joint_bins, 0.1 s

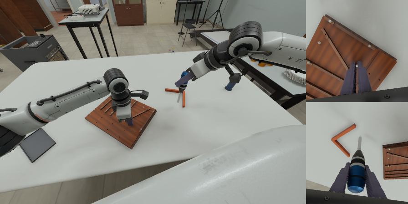R joints 101 81 -92 130 -100 67 -147, 460 -285 182, 51 18 -84, -33 95 0, 37. L joints 74 12 -82 94 74 -95 161, 418 -5 37, 1 0 -100, -99 16 -1, 6. Torso joints 290. Base. Head -20 50. Camera 142 -26 495, 60 -22 -77, -34 -94 0

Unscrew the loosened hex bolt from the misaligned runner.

128 128 128 128 128 128 128 55 128 128 128 128 128 128 128 42 128 128 128 128 128 128
